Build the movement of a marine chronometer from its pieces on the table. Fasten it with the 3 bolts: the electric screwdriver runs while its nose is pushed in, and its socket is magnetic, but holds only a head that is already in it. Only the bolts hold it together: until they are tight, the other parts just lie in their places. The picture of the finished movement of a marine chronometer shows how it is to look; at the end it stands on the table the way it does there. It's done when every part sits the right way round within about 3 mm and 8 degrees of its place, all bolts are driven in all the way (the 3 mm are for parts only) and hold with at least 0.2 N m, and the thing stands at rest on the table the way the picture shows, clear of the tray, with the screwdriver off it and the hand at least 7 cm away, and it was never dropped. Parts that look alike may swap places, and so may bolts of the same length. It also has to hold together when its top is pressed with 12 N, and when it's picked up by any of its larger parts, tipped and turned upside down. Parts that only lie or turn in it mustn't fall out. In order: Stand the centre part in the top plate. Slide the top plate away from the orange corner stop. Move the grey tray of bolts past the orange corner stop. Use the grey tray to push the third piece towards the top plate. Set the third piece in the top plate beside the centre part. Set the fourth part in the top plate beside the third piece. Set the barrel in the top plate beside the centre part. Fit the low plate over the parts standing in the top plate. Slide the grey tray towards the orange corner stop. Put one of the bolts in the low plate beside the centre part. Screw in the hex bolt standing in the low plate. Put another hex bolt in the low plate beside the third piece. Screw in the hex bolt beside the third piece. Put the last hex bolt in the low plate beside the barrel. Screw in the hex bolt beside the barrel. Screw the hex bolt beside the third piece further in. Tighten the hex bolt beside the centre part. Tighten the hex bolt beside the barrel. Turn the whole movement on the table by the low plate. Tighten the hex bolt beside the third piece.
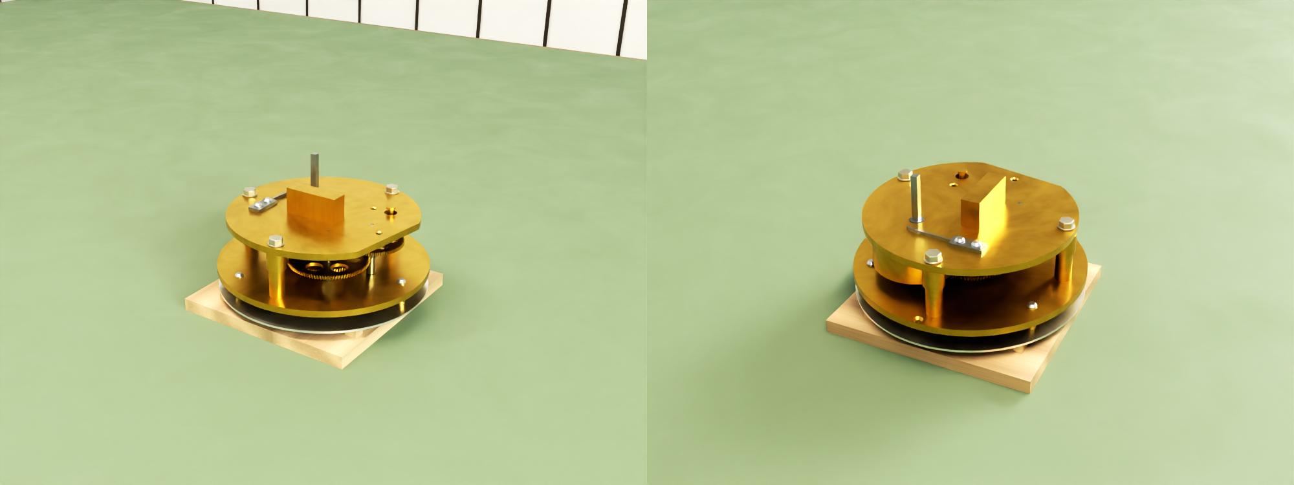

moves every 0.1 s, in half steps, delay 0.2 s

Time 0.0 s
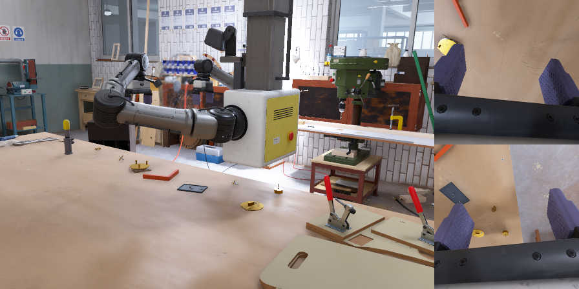C513 R482555724502600497554501584094e547546762 L418551633497600498439497421094e411542561

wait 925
R507502502500504500470
R521504506502510501500e531484506
R536506510505520503500e557470508
R553510516507528504500e576464509
R559512518508532506500e586468508
R561512517506536507500e590468503
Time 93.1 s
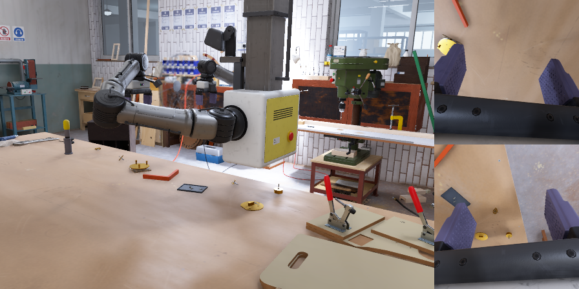C513 R487556726501600500563500578084e553543763 L418551633497600498439497421094e411542561

R563514517506536507500e587478499
R566512518506536507500
R564512521507536508500
R561514524507536508500
R560516526507536508500
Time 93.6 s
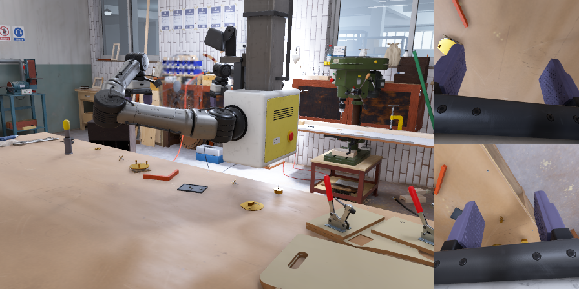C513 R502559731496600506583500556064e576537764 L418551633497600498439497421094e411542561

R558516529505534509500
R555518532505534511500
R555520532505536511500
R553522532505536511500
R552522535503534512500
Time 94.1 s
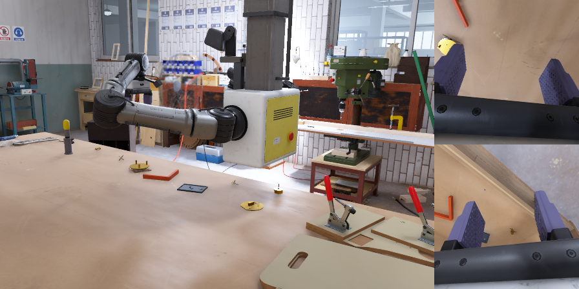C513 R519564740489598515597507524064e596543762 L418551633497600498439497421094e411542561

R549522538503534512500
R547520540504534513500
R548520542504534513500
R548522542504534513500
R548524542504534513500
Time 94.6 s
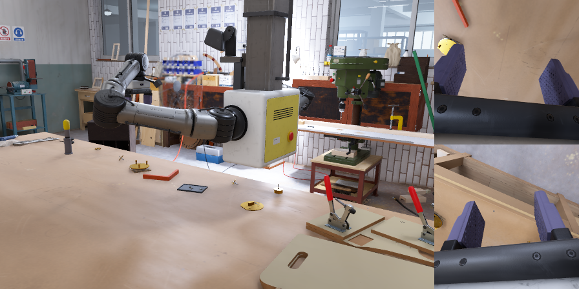C513 R533569750484596522598518493064e615552756 L418551633497600498439497421094e411542561

R548524542503534516500
R547524540503534516500
R549524538503534516500
R548524536503534516500
R546522536501532518500
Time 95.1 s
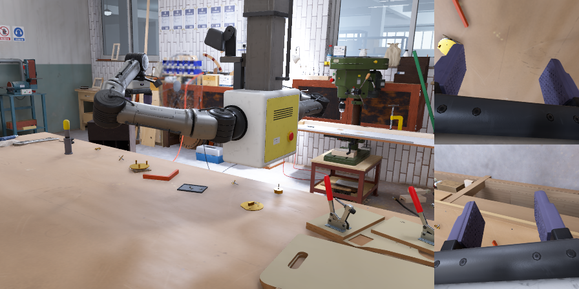C513 R545575761480593530589530466064e633558745 L418551633497600498439497421094e411542561

R546522536501532518500e544524452
R549524538501532518500
R549524540501532518500
R547522540502532520500e532520453
R545522541502532520500
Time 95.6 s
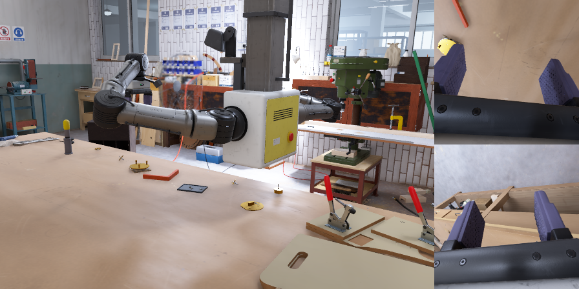C513 R560582772475589538567545440064e645564731 L418551633497600498439497421094e411542561

R546524543500532521500
R548526542500530521500
R549524540500530521500e520524461
R549522538500530521500
R547520538500530523500
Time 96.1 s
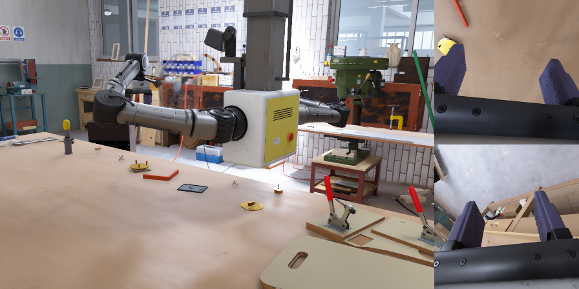C513 R574588783471583547537555425064e653568720 L418551633497600498439497421094e411542561

R547520540499530523500
R549522540499528523500e509526472
R547524540499528523500
R545526541499528523500
R542526544499528523500e499526488
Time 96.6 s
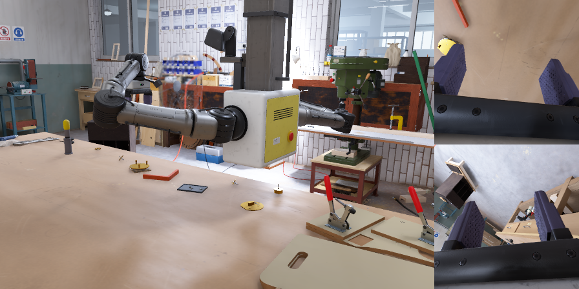C513 R586593792468578553507558419064e657574711 L418551633497600498439497421094e411542561

R545524547499528525500e493540492
R543522548497526526500
R539526549497526526500e490532501
R536528552497526526500
R535532554498526528500
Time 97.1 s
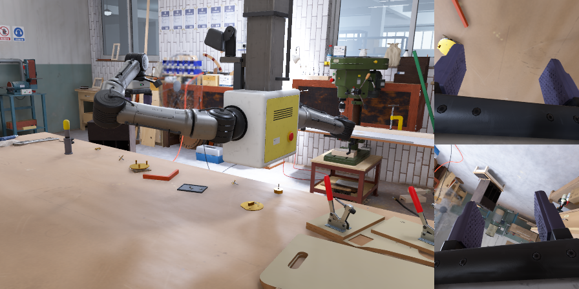C513 R600601805464571561470553421064e656582708 L418551633497600498439497421094e411542561

R535534556496526528500
R534532559495526526500e481524520
R532532559496524528500
R530532560498524528500
R532532559498524528500
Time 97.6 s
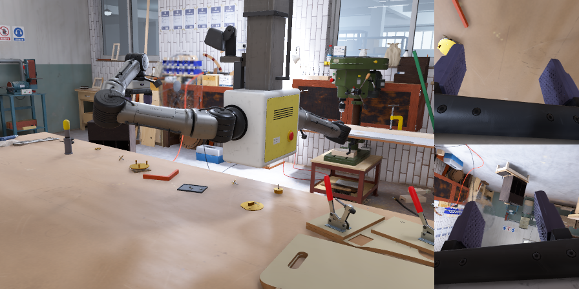C513 R609610820462564567441539430064e652589712 L418551633497600498439497421094e411542561

R532532557496522528500
R527528550495520526500
R521522542495516520500
R514514527498510513500
R506506513
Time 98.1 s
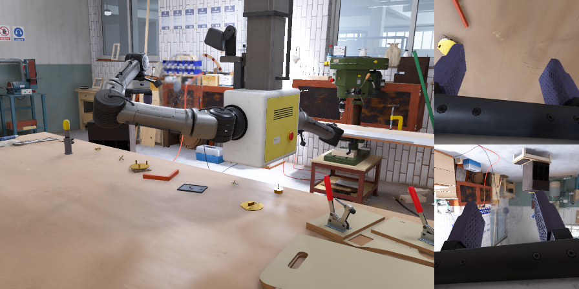C513 R617619833461557572422520441064e646593720 L418551633497600498439497421094e411542561

R501502502501502502500
hold
hold
hold
hold
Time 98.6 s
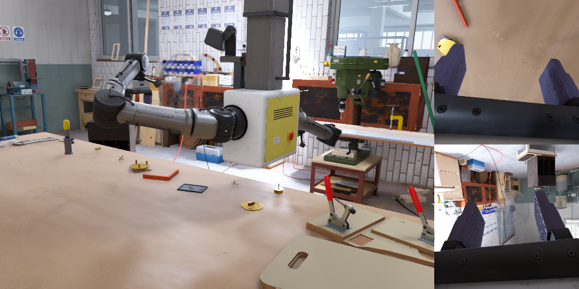C513 R618621836461555573418515445064e644593722 L418551633497600498439497421094e411542561

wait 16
B500501505
B500502513
B500504522
B500506531
B500508540
B501509549
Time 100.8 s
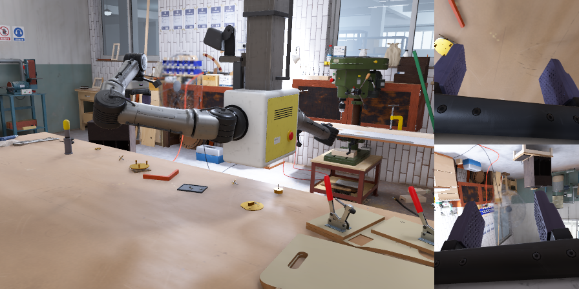C513 R613621838459555572419515443064e640593725 L417551630497600498441497420094e413542556

B501511556
B501512562
B503514568
B504515574
B504516578
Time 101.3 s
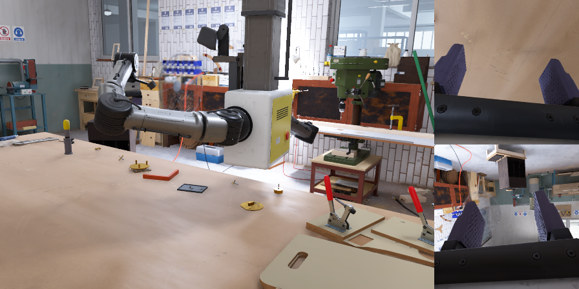C513 R566621842446555563432515428064e616593736 L414551600497600498457497410094e423542528

B505516581
B507516583
B508515583
B508515583
B509515583
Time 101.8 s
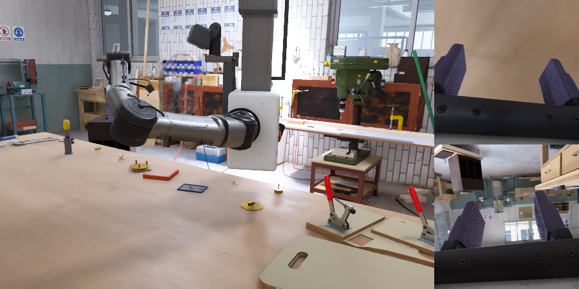C513 R494621833430556545455515412064e572593746 L418551557498600497485497401094e448542491

B510513580
B510512576
B510511572
B510509567
B509507560
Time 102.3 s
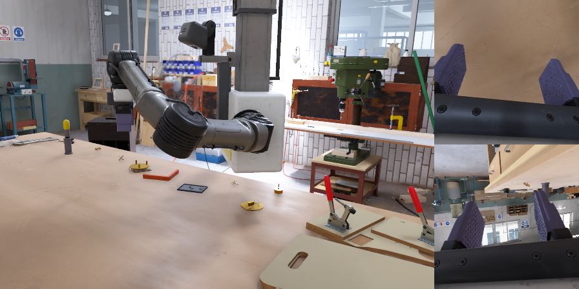C513 R430621806421556524480515403064e525593743 L431551521499600496512497401094e481542463

B508506553
B507505545
B506504537
R501500501 B504503528
B503502520
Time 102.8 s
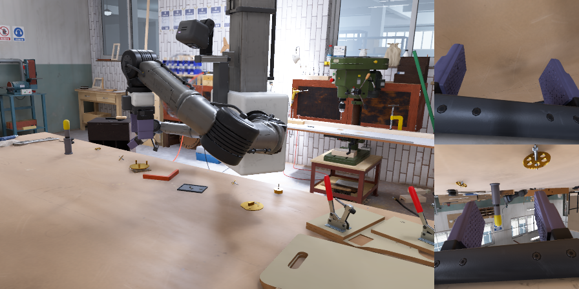C513 R382621773417556506503515401064e491593734 L448551495500600496534497406094e507542451

B502501510
hold
hold
hold
hold
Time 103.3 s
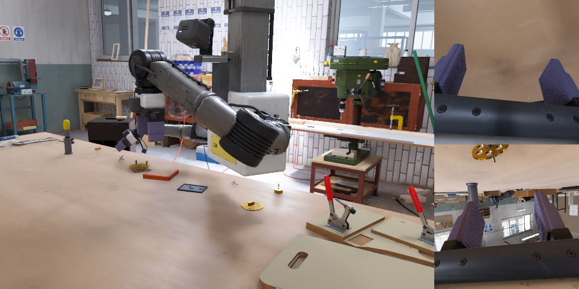C513 R368621760417556500510515402064e481593730 L455551488500600496541497409094e516542448

hold
hold
hold
hold
hold
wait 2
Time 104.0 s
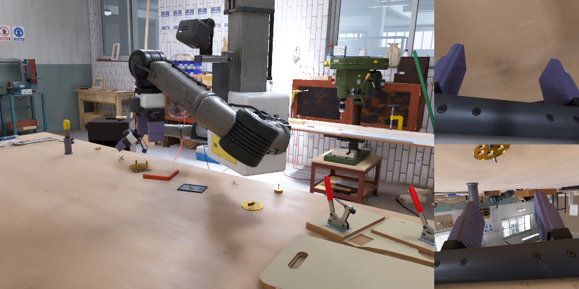C513 R368621760417556500510515402064e481593730 L455551488500600496541497409094e515542449

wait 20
E494498
E478493
E453485
E423475
E394465
E369457
E349451
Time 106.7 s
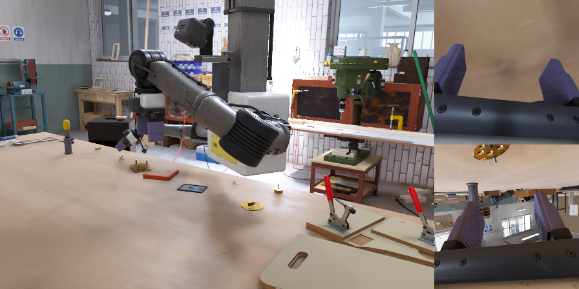C513 R368621760417556500510515402064e481593730 L455551488500600496541497409094e515542448

E335447
E329445
E330445
E338447
E352452
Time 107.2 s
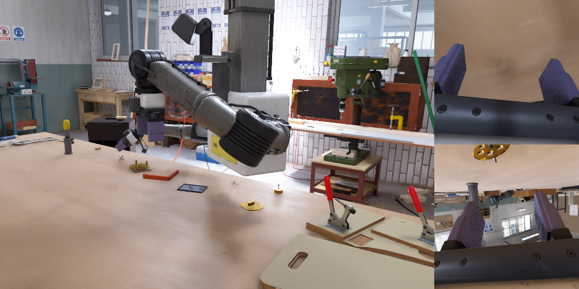C513 R368621760417556500510515402064e481593730 L455551488500600496541497409094e515542448

E373459
E399467
E430477
hold
hold
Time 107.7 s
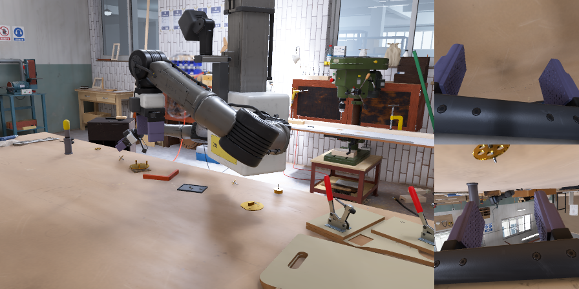C513 R368621760417556500510515402064e481593730 L455551488500600496541497409094e515542448

hold
hold
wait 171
R500500500500500500460
R497508501500498500460
R494522503503498499460
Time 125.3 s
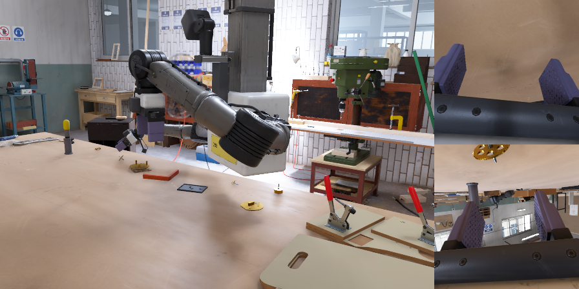C513 R368621760417556500510515402064e481593730 L455551488500600496541497409094e515542448

R490534506503496499500
R488542505503496499460
R488538505502496501462
R491530504502498501500
R494522503
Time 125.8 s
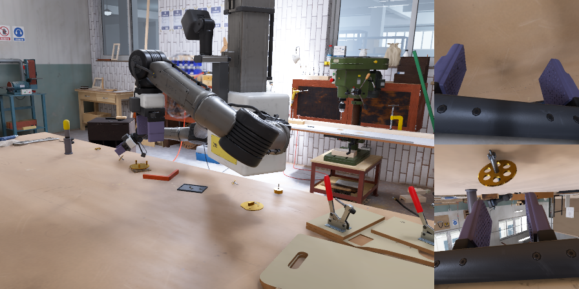C513 R366628761417556498513517402040e478595729 L455551488500600496541497409094e515542449

R495520501
R497514501
hold
R500502500
hold
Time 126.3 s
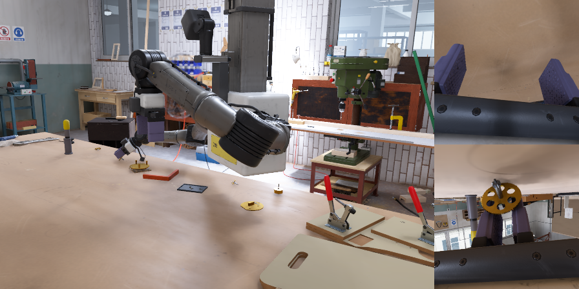C513 R364633762417555498514517402016e475597727 L455551488500600496541497409094e515542448

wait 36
R500500500500500500495
hold
hold
R500500500500500500496
R500500500500500500497
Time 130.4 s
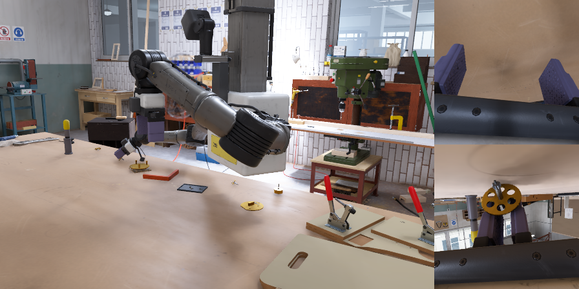C513 R364634762417556498514517402013e475597727 L455551488500600496541497409094e515542448

R500500500500500500497
hold
R500500500500500500497
R504496498
R507488495
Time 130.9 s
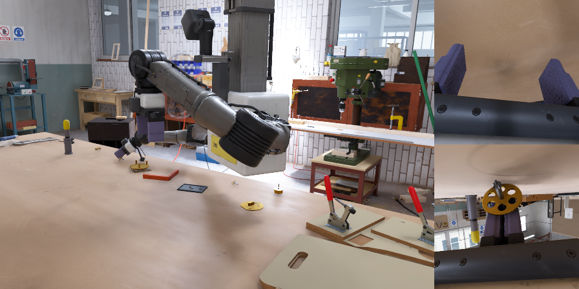C513 R364634762417556498514517402002e475597727 L455551488500600496541497409094e515542448

R509484492500500500505
R511482493
R508486493
hold
hold
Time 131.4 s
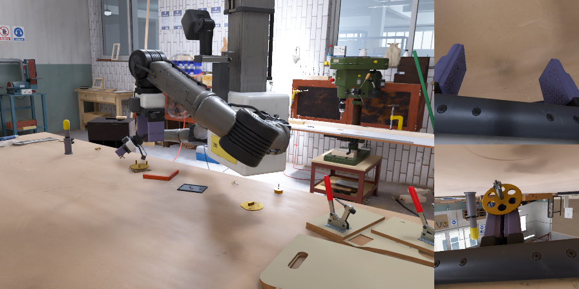C513 R366630760417556498514517402002e478596728 L455551488500600496541497409094e515542448

hold
R500500500
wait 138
Le507488500
Le518472501
Le522462501
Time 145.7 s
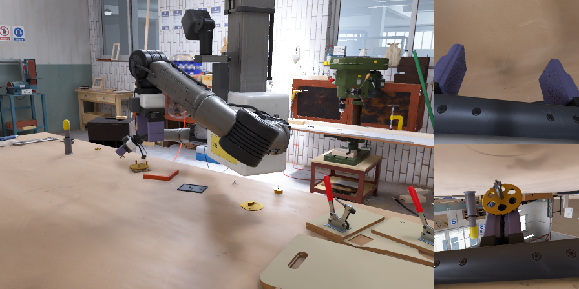C513 R367630760417556498514517402002e479596728 L455551488500600496541497409094e515542448

Le523460504
Le522458506
Le521462508
Le519464507
hold
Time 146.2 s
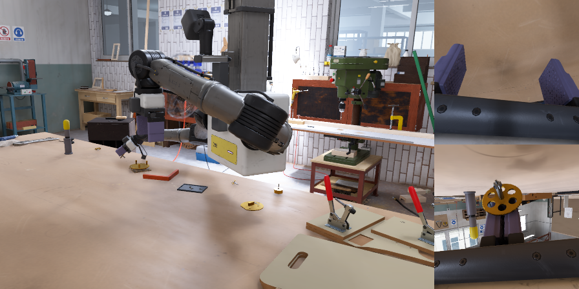C513 R367630760417556498514517402002e479596728 L455552488500600496541496409094e521533449

hold
hold
hold
hold
hold
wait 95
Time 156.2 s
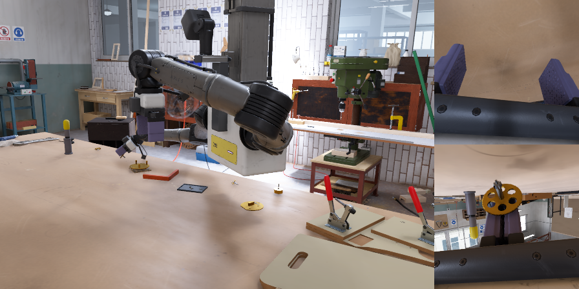C513 R367630760417556498514517402002e479596728 L455551488500600496541497409094e523528450

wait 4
R500498500503498499500 L500500500500500500460
R495492497507496500500 L497498505495498504460
R488482493514492499500 L493496512491494511460
R479470488523488500500 L490494522486490517500
R475464488528484500500 L488494528481488521500
R471462486531482499500 L485492530479488525466
R472462484532482500500 L484492528479488527500
